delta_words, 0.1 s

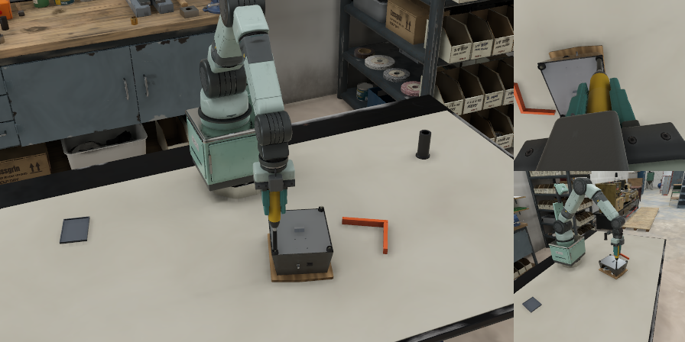R 11 962 1327, 0 100 0, -99 0 -10, 30. Camera 1198, -2 54 84, 100 3 0

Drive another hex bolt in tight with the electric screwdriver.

R left 1 tipaway 0 close 30
